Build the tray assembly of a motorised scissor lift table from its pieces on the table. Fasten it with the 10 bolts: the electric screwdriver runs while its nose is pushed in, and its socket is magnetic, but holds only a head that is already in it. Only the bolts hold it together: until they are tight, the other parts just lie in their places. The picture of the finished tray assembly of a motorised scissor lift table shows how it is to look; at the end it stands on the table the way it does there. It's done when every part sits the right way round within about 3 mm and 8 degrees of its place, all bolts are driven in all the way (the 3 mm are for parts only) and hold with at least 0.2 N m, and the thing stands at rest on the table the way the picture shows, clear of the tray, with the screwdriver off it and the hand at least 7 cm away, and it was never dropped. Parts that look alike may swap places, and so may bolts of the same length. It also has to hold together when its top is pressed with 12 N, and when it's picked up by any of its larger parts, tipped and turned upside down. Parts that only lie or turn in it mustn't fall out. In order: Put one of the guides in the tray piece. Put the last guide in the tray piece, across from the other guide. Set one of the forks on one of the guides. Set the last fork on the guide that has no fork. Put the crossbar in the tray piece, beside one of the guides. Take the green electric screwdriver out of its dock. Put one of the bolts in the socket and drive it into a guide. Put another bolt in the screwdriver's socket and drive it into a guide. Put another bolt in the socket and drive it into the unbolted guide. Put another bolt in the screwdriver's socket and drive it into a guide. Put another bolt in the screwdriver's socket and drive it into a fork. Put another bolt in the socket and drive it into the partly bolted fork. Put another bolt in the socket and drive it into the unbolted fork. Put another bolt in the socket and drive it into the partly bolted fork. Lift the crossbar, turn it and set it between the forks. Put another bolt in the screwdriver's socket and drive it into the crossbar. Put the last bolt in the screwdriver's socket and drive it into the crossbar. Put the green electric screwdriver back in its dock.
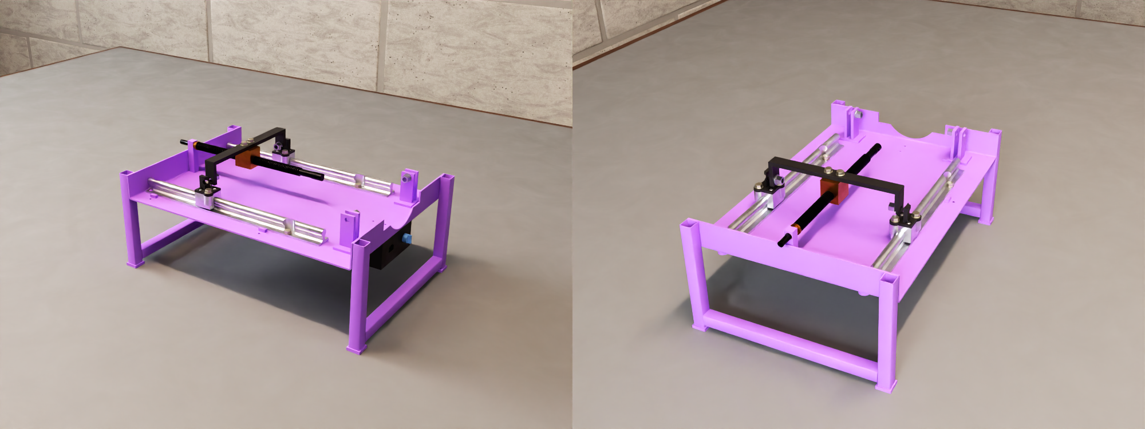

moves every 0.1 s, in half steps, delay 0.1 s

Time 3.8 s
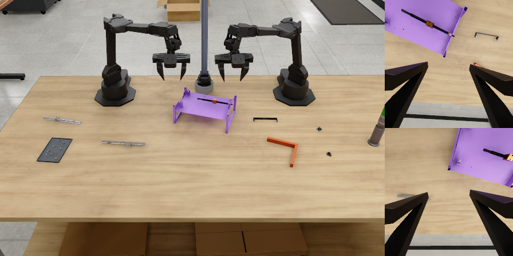C539 R475677549499600501600501501066 L541677546501600501600499500066

R500486500498500496500 L502484500496500504500
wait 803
R494486496496502496488
R484488487496508496500
R465492473494516498479
R442496454492528498500
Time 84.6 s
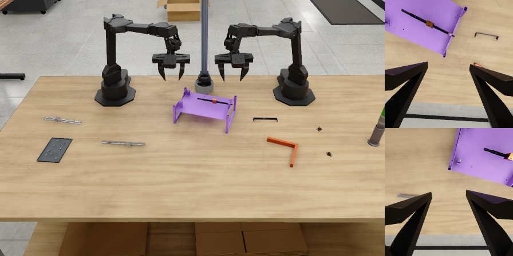C539 R474678548499600502600501498045 L541677546501600501600499500066

R422500441488536498483
R404506431488544500500
R389512426486548502484
R377514428486550502500
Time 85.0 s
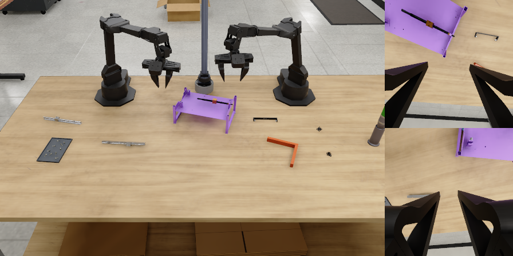C539 R463681539496600499598503480024 L541677546501600501600499500066

R372516434486552502500
R368514442486552502500
R366516451486552504500
R363518461486550504500
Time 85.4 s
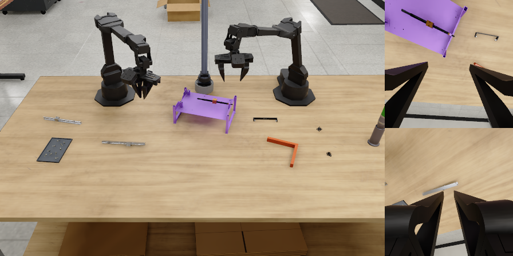C539 R441688527491600496586506449016 L541677546501600501600499500066

R361520471486550506500
R357520479486550506500
R357522487486550506500
R358522497488550506500
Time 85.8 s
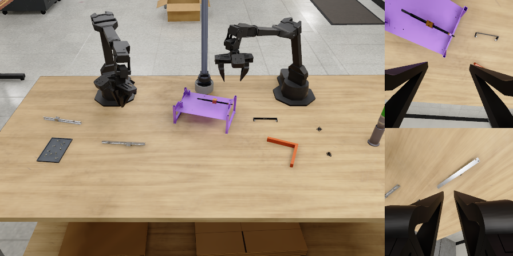C539 R419694523485599495568507427016 L541677546501600501600499500066

R358524505488550506500
R358526517488548508500
R359526527488548508500
R361528537488548508500
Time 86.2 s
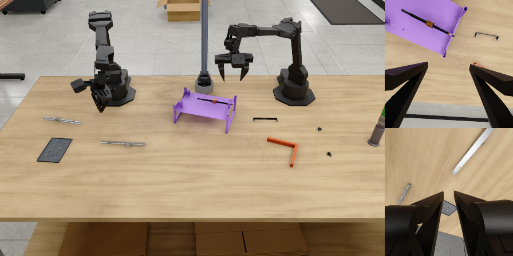C539 R396701525480598497545507411016 L541677546501600501600499500066

R364528547488548510500
R368530557488548510500
R376530564490548510500
R382530572490548510500
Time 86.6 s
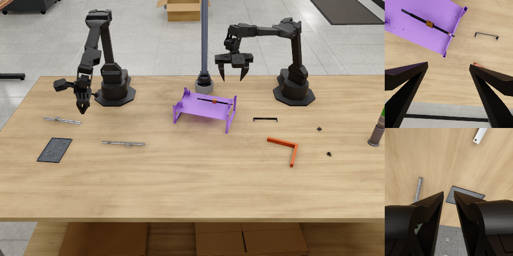C539 R375708533475597501518505402016 L541677546501600501600499500066

R389532580490548510500
R397534588490546510500
R409534587492544508500
R425532581492538508500
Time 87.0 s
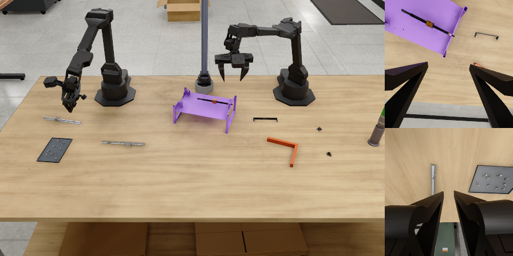C539 R358715547471596506491503400016 L541677546501600501600499500066

R438536566494530506500
R452548550496520506500
R461556535500512504500
R471558521
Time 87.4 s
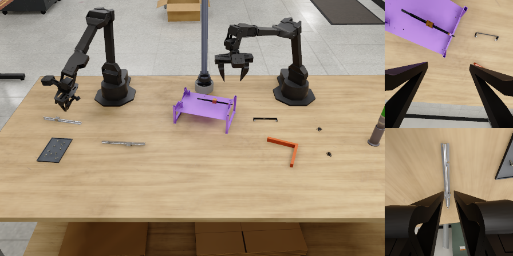C539 R350723557469595509477502403016 L541677546501600501600499500066

R480548511
R486528504
R492512500498500500500
R494498496496500502500
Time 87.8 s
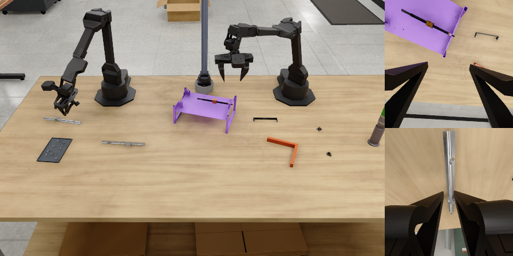C539 R347729558470595510476503403016 L541677546501600501600499500066

R496492494
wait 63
R492498494
R482510497498502502500
R472524499
R468534503500504502500
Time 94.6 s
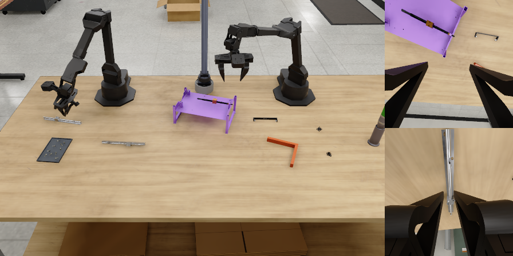C539 R346730558469595510476502403016 L541677546501600501600499500066

R470536505
R478534505
R484526503
hold
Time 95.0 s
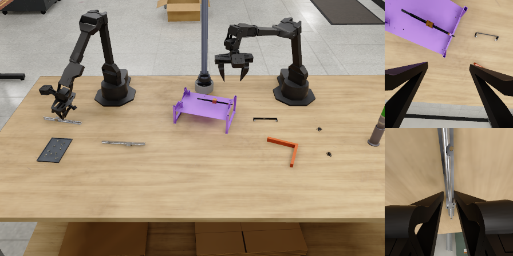C539 R342736559469595510474502403016 L541677546501600501600499500066

R494504498498500502500
R496496494496500502500
R496492494
R496492494496500502500
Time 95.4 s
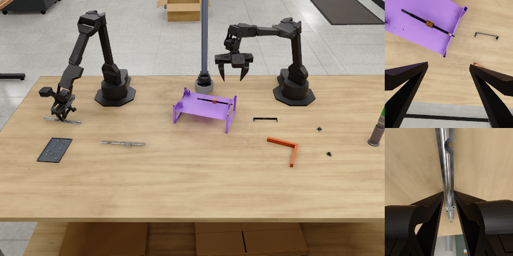C539 R342737559469595510474502403016 L541677546501600501600499500066

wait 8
R496490494496500502484
hold
hold
hold
hold
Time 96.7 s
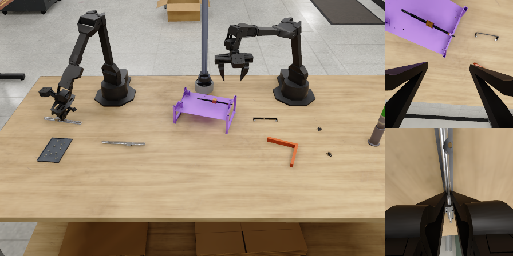C539 R342737559469595510474501403006 L541677546501600501600499500066

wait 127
R496484492 L506482500
R496462488494500504500 L522478495496496504500
R497438484494498504500 L544476488496490504500
R501414476492496504500 L571470480494484506500
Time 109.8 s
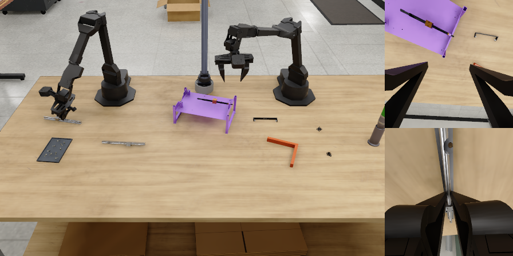C539 R342735559469595510474502403006 L543678545502600502600498501066

R511408466492490502500 L595466475494478508500
R524414451494478500500 L615470476494474506500
R540432433496464498500 L628476484494470506500
R559456410500450494500 L636484493494470506500
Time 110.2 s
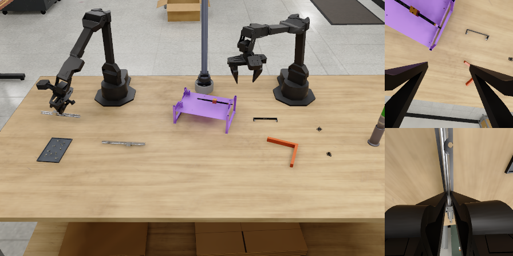C539 R345724553469595506484502401006 L559677541501600501599499514066

R574472395502440492500 L638488503494468506500
R588478387502434492500 L636496511494468504500
R596478389500430494500 L629502520494470504500
R602474392498430494500 L613506524494472504500
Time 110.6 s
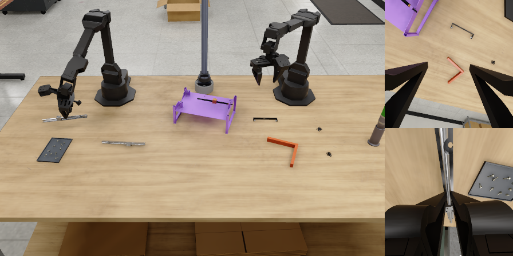C539 R358721538473596498520504402006 L580678542500600501595499531066

R609472400498430494500 L595508527494476502500
R617474408498432494500 L571506524494482502500
R623474416498432496500 L549502518494488502500
R627472424498434496500 L528496511
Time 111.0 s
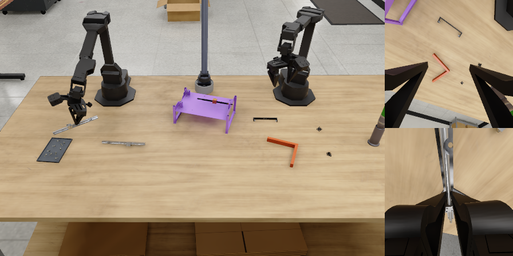C539 R376719524479597489557503418006 L593681545500600500591500541066

R632472431496434496500
R636472441496434494500 L506490502
R638472449496434494500 L502490500496500502500
R643472459496436496500
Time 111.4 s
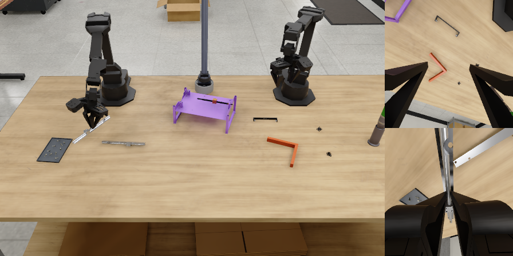C539 R397716515487598483584502445006 L594682546500600500591500542066

R645474467496436496500
R647474475496436496500
R647474481496436494500
R648474489494438494500
